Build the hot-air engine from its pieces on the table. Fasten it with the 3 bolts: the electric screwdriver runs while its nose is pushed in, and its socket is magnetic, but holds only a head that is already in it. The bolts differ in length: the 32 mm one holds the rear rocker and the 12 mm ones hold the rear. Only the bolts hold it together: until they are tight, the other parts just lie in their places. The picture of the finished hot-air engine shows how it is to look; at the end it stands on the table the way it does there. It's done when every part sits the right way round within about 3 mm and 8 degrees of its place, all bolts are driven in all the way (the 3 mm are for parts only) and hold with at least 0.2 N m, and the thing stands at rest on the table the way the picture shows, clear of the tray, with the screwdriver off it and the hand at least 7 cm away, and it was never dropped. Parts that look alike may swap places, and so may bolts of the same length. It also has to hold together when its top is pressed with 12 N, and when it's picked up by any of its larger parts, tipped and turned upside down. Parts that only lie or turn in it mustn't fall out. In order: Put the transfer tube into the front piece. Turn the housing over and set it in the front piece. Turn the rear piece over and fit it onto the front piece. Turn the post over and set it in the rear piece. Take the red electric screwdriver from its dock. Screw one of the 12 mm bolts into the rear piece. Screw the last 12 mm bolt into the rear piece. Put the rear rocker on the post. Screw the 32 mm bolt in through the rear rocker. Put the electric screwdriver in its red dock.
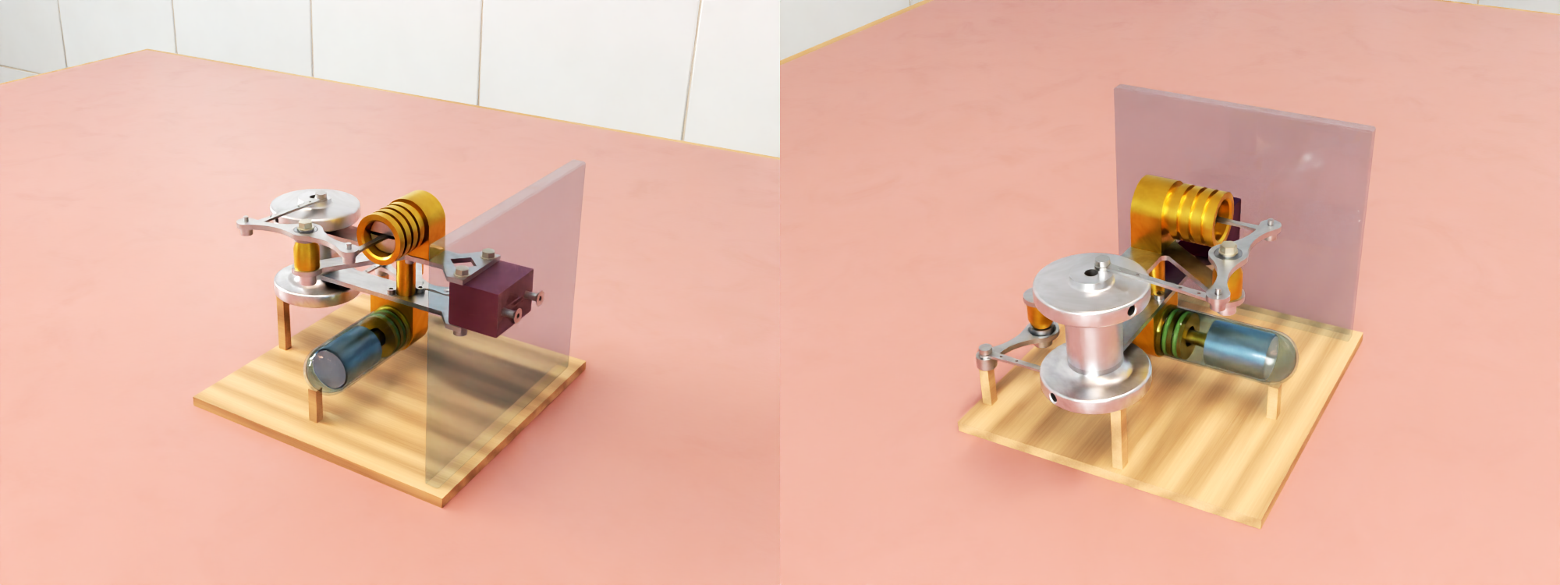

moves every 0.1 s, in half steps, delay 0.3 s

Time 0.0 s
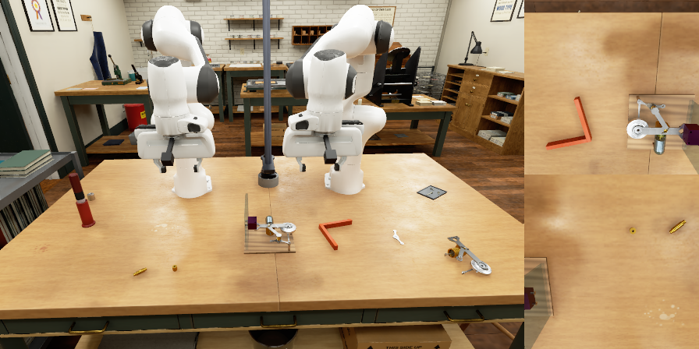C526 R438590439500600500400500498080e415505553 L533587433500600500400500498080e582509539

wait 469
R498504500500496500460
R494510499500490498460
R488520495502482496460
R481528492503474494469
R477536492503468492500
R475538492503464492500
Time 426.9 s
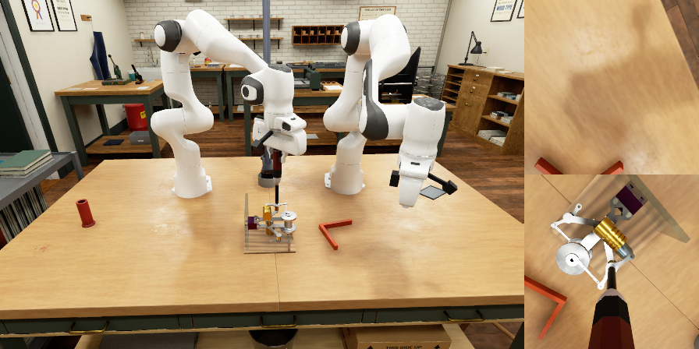C526 R507599478499600501428498569029e424506553 L597616434501600500453500412013e593508539

hold
R500508500498500500500
hold
hold
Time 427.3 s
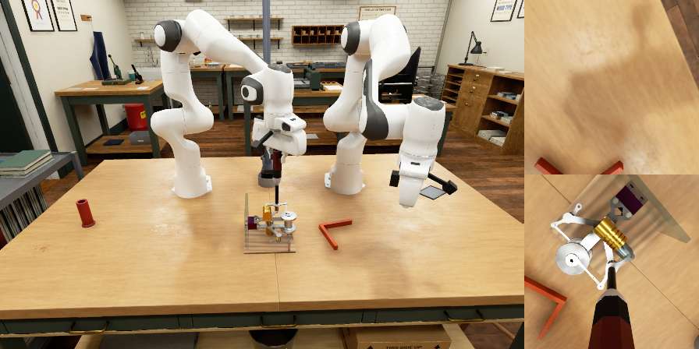C526 R507599478499600501428498569029e424506553 L597616434501600500453500412013e593508539

hold
R500510500
hold
hold
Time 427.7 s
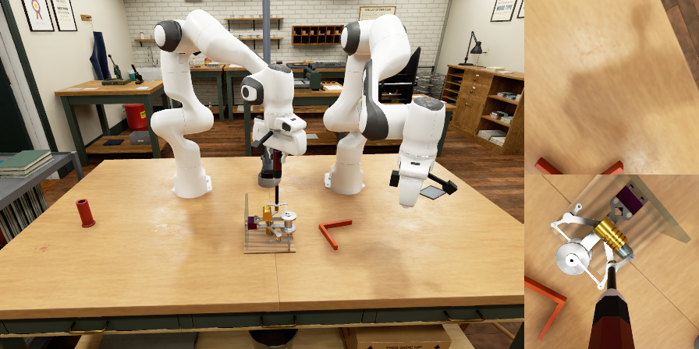C526 R507599478499600501428498569029e424506553 L597616434501600500453500412013e593508539

hold
R498510500
hold
hold
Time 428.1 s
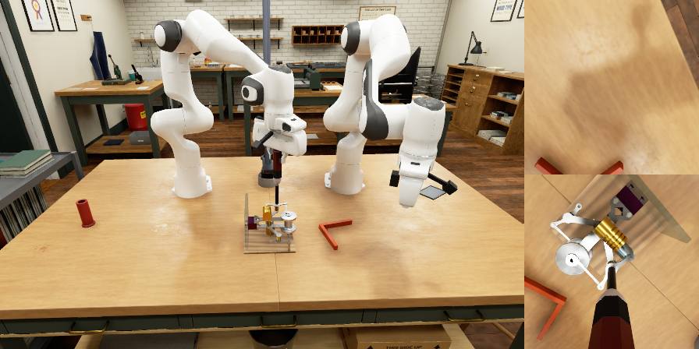C526 R507600478499600501428498569029e424506553 L597616434501600500453500412013e593508539

hold
hold
hold
R500510500
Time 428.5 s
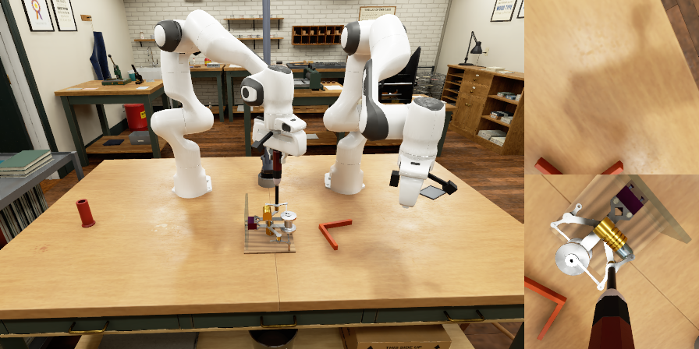C526 R507600478499600501428499569029e424506553 L597616434501600500453500412013e593508539

hold
hold
hold
R498510500
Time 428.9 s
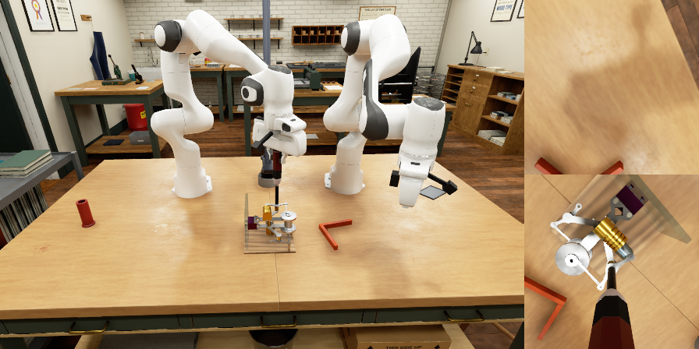C526 R507600478499600501428498569029e424506553 L597616434501600500453500412013e593508539

hold
hold
hold
hold
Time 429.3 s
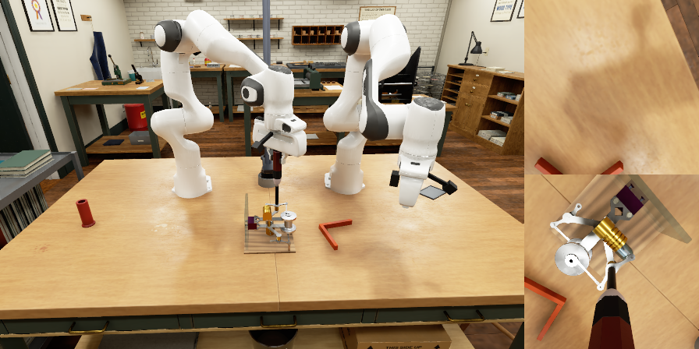C526 R507600478499600501428498569029e424506553 L597616434501600500453500412013e593508539

R500510498
hold
hold
R498510500
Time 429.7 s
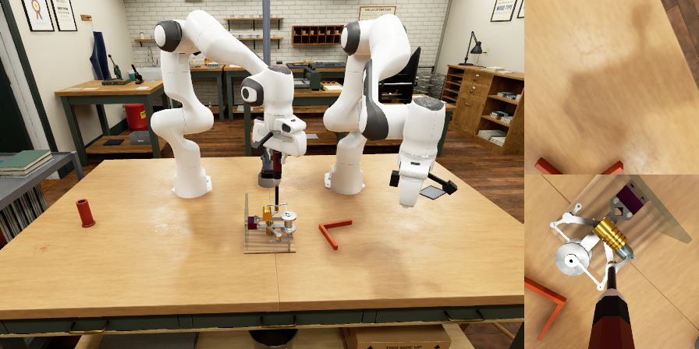C526 R507600478499600501428498569029e425506553 L597616434501600500453500412013e593508539

hold
hold
hold
hold
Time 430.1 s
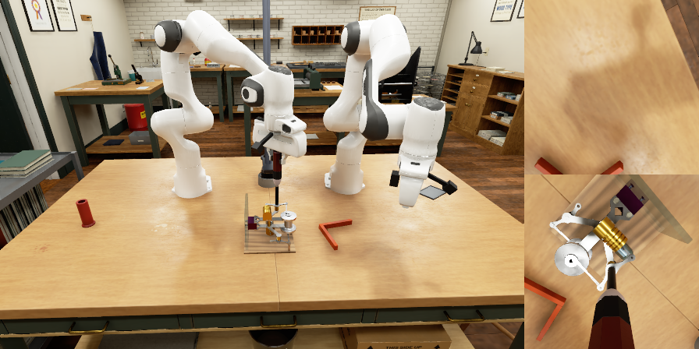C526 R507601478499600501428498569029e425506553 L597616434501600500453500412013e593508539

hold
hold
hold
hold
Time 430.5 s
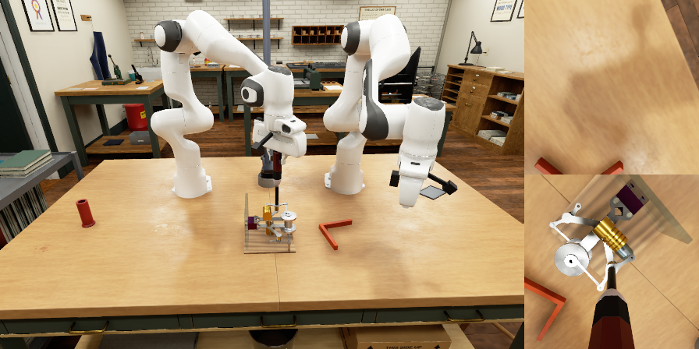C526 R507601478499600501427498569029e425506553 L597616434501600500453500412013e593508539

hold
hold
hold
hold
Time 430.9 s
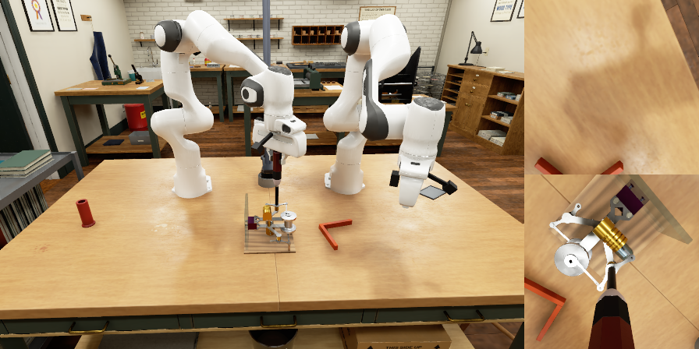C526 R507601478499600501428498569029e425506553 L597616434501600500453500412013e593508539

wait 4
R500502500
R500492500
R500484500
R500478500
R500470498
R500470500
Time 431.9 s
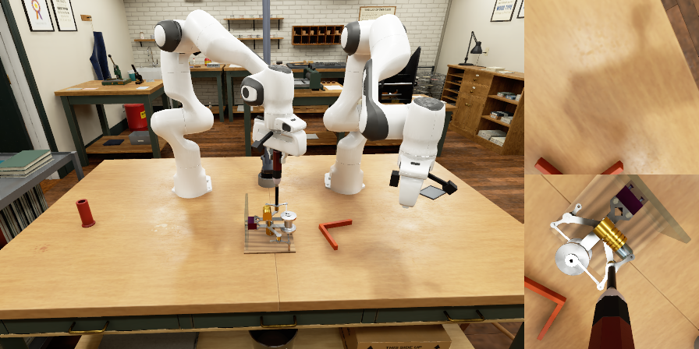C526 R507599478499600501428499569029e424506554 L597616434501600500453500412013e593508539

R500482500
hold
R500498500
hold
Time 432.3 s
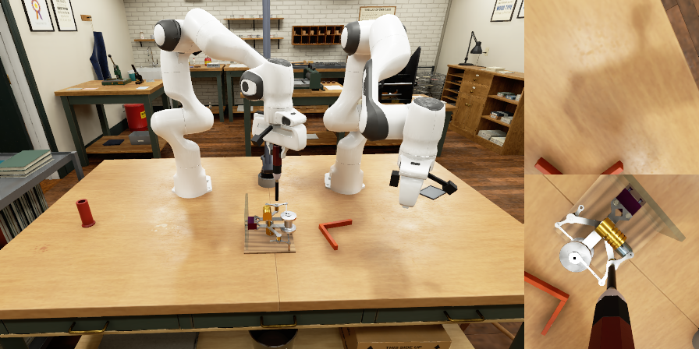C526 R507594478499600500428499569029e423506556 L597616434500600500453500412013e593508539

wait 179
R500494500
R500476500
R495460492
R481460470500498500500
R463476443
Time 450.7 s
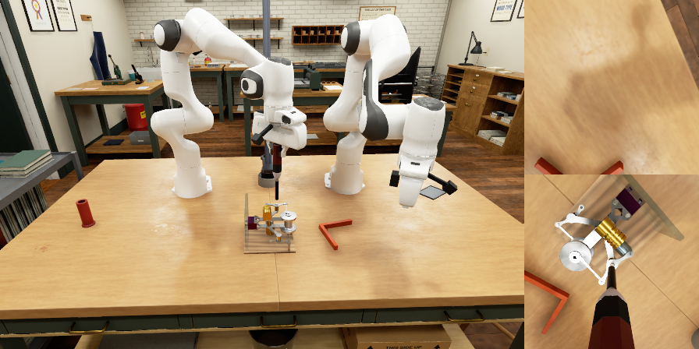C526 R507594478499600500428499569029e423506556 L597616434501600500453500412013e593508539

R451490420500496500500
R444500411500496500500
R440502407500496500500
R436504409500496500500
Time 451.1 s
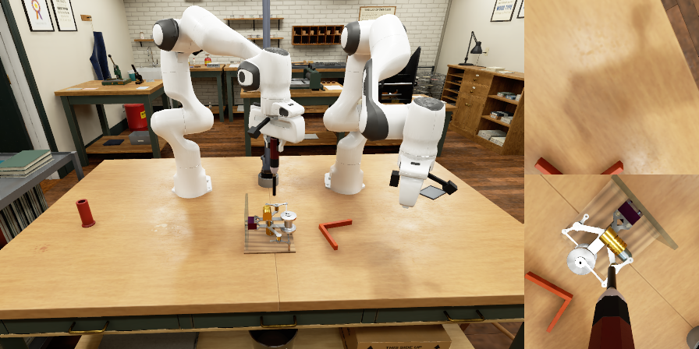C526 R502587471499600500427499568029e423506554 L597616434501600500453500412013e593508539

R432502416498496500500
R427502422498496500500
R421502427500496500500
R417504429500496500500
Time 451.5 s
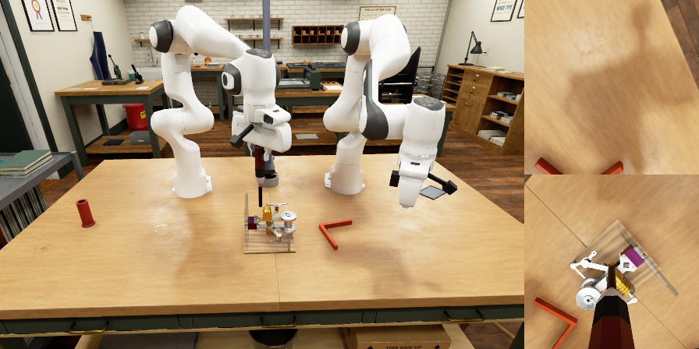C526 R489588452499600501424499565029e423507546 L597616434501600500453500412013e593508539

R412506435500496500500
R409506444498496500500
R405504448498496500500
R401500450498496500500
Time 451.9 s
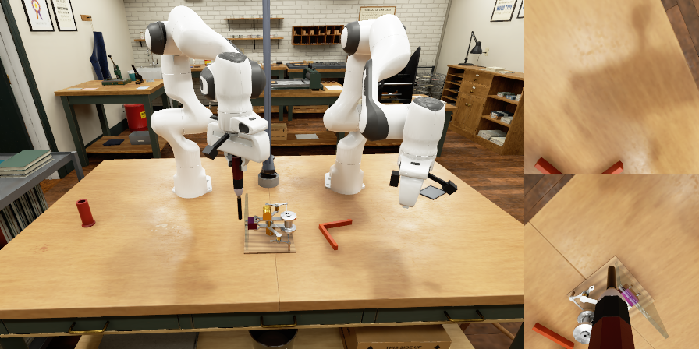C526 R470589435499600501422499562029e421508540 L597616434501600500453500412013e593508539

R400500457500496500500
R398500463500496502500
R395500469500496502500
R393500473500496500500
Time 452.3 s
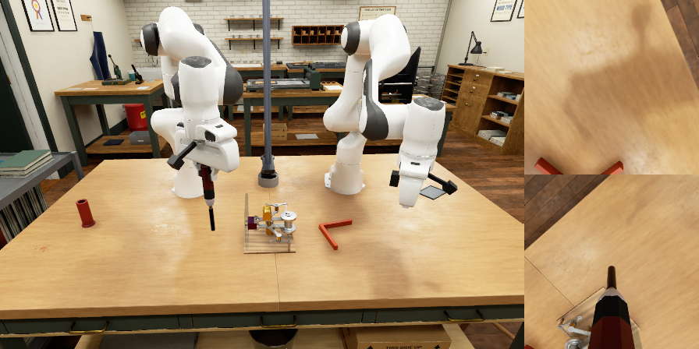C526 R453590426499600500420500560029e418508537 L597616434501600500453500412013e593508539

R392500477500496500500
R394500483498496500500
R395500489498496500500
R391500494500496502500
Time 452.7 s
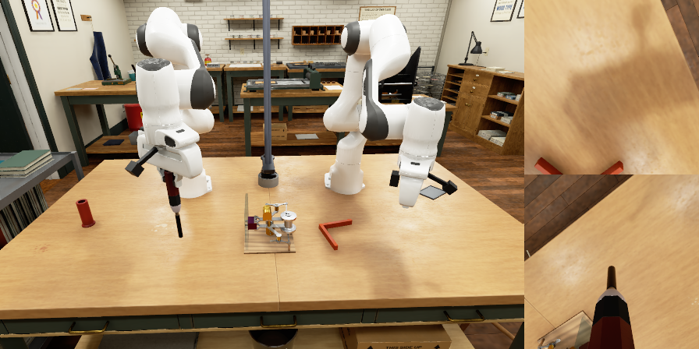C526 R431590420499600501418499557029e415509535 L597616434500600500453500412013e593508539

R390502502500496502500
R390502508500496500500
R393504513500496500500
R395502517500496500500
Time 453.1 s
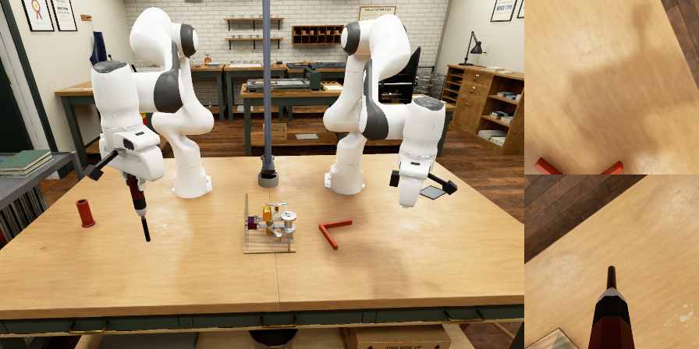C526 R406591418499600500415499553029e411509534 L597616434500600500453500412013e593508539

R396502523500496502500
R396500527
R401500535500496500500
R401500543500496500500
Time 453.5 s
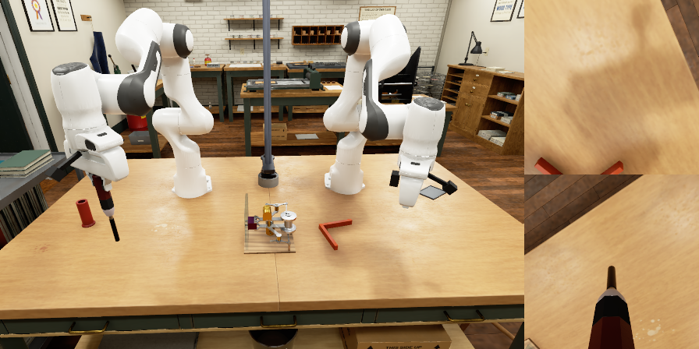C526 R387592421499600500414500551029e408509535 L597616434500600500453500412013e593508539

R402502551498496500500
R404504555500496500500
R407504562500496500500
R412504568500496502500
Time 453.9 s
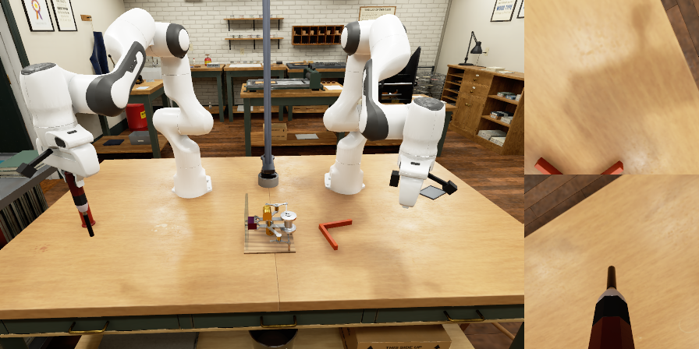C526 R363592430499600499412500548029e405508539 L597616434500600500453500412013e593508539

R418502573500496502500
R425502579500496500500
R431498584500496500500
R440500590500496500500
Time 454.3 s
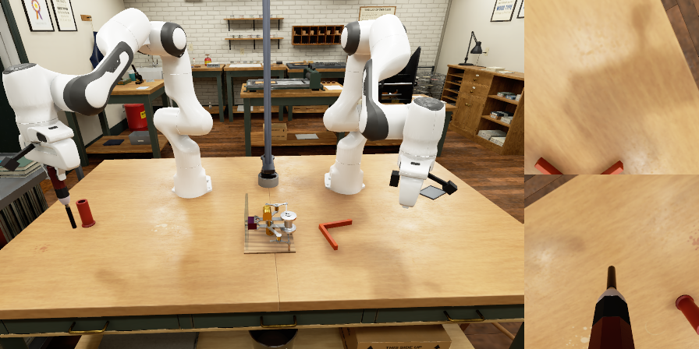C526 R347593442499600499411500545029e403507544 L597616434500600500453500412013e593508539

R450500593500496502500
R456502598500496502500
R467502601502494500500
R475502603502496500500
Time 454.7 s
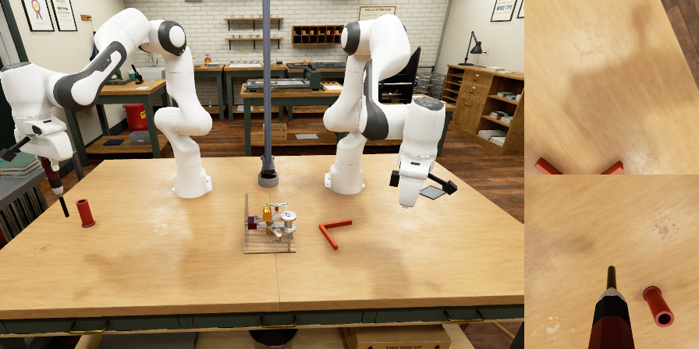C526 R333594460499600499409500542029e403506553 L597616434500600500453500412013e593508539

R481502598500496500500
R482508590500496500500
R486528566
R492548541
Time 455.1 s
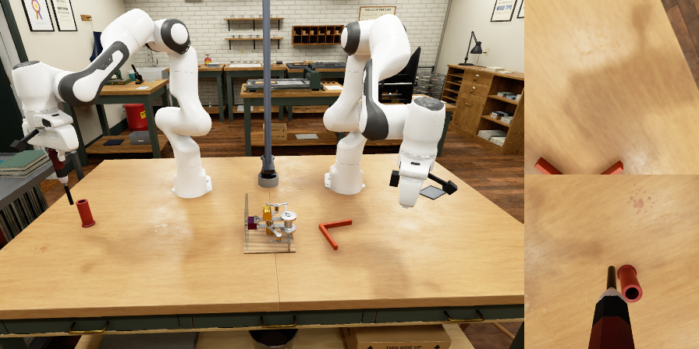C526 R327595481499600499408499538029e407506565 L597616434500600500453500412013e593508539

R498564518502500500500
R499568506 L500500500
R500570500
R500570502
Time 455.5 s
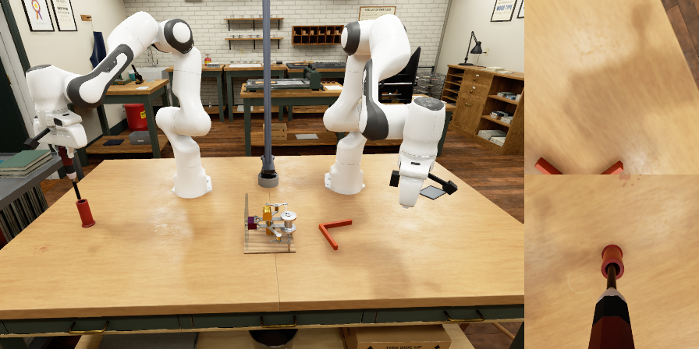C526 R324602493499600499407500537029e407506567 L597616434500600500453500412013e593508539

R502566500
R502558500
R502540498
R500526500
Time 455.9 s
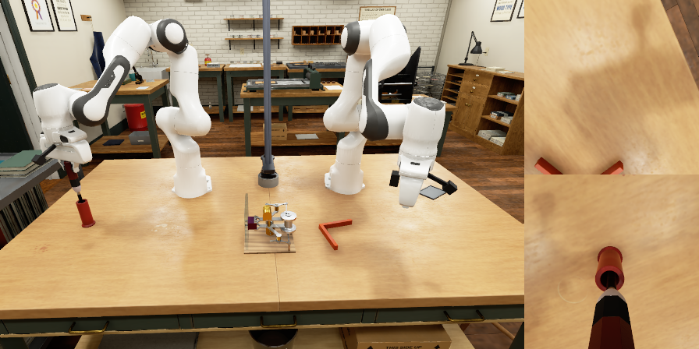C526 R324617494499600499407499537029e402506559 L597616434501600500453500412013e593508539

R498516498
R500514500
R500508500
hold
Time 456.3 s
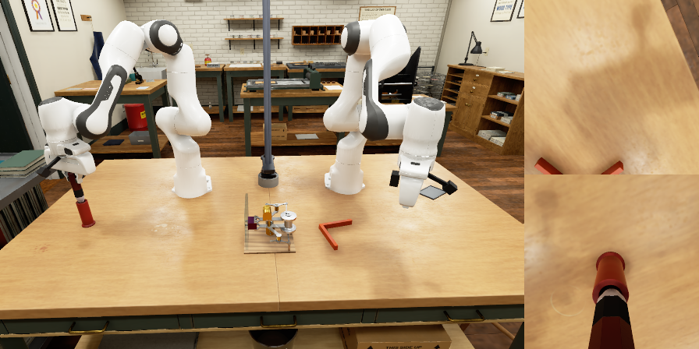C526 R324625493499600499407500537029e399506554 L597616434501600500453500412013e593508539

hold
hold
hold
R498502500500500502520
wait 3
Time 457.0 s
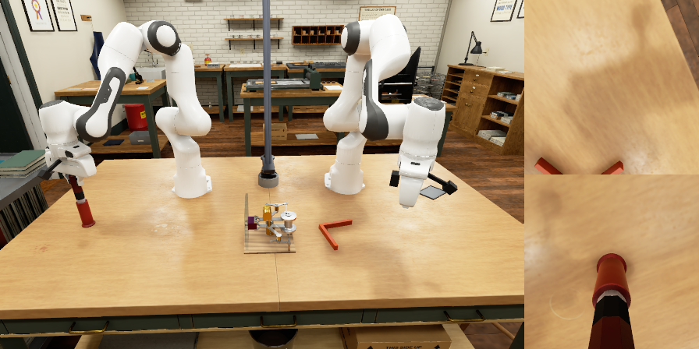C526 R325626493499600499407500537029e399506554 L597616434500600500453500412013e593508539

hold
hold
hold
hold
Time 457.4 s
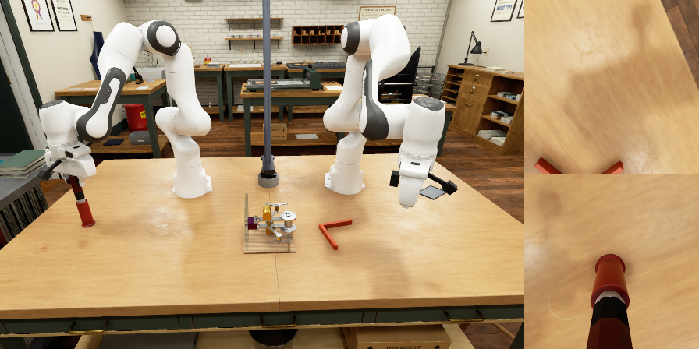C526 R324626493499600499407499537049e399506553 L597616434501600500453500412013e593508539

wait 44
R500494500
R500482500
R500468500
R500462500
R500458500
R500458500
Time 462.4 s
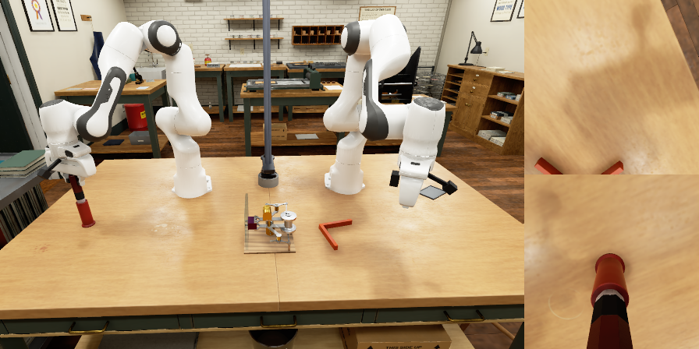C526 R324623493499600499407499537049e400506556 L597616434501600500453500412013e593508539

R500456500
R500454500
R500452500
R500452500
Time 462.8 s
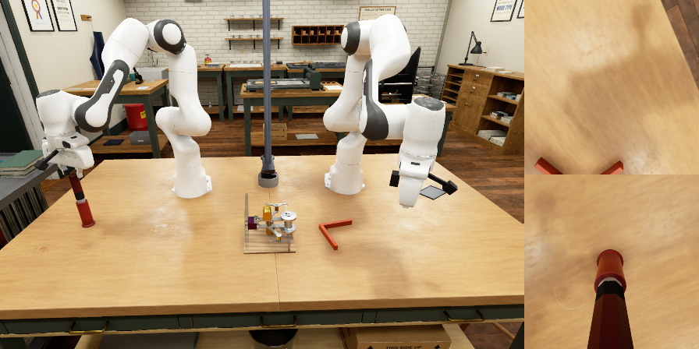C526 R324614493498600499407499537049e403506562 L597616434500600500453500412013e593508539

R500456500
R500464500
R500474502
R500488502
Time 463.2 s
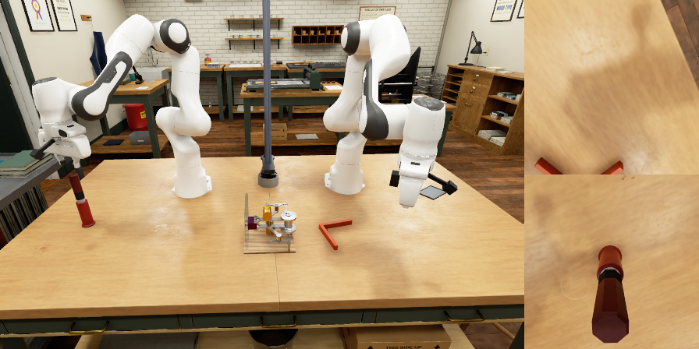C526 R324606493499600499407499537049e407506567 L597616434500600500453500412013e593508539

hold
hold
hold
hold
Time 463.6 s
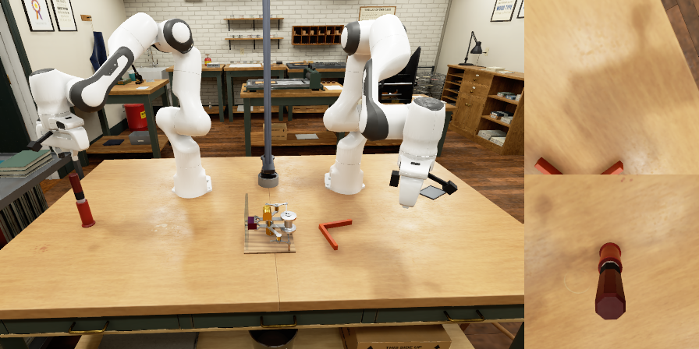C526 R324601494499600499407499537049e408506569 L597616434500600500453500412013e593508539

hold
hold
hold
hold
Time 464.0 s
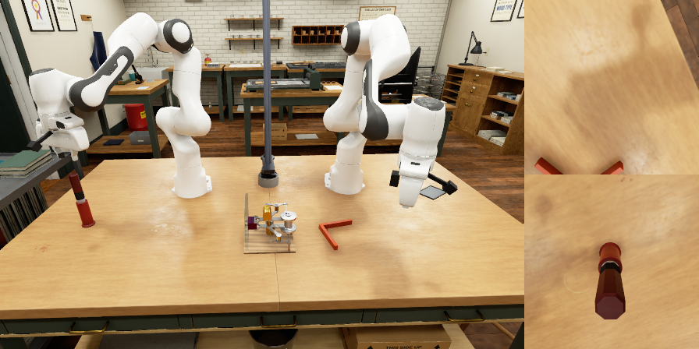C526 R324601494499600499407499537049e408506569 L597616434501600500453500412013e593508539

hold
hold
hold
hold
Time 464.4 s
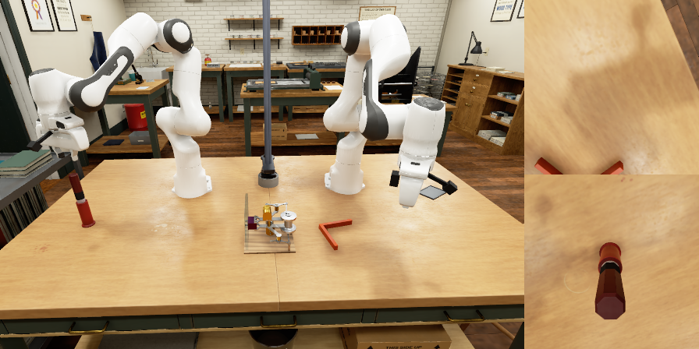C526 R324601493499600499407499537049e408506569 L597616434501600500453500412013e593508539

done
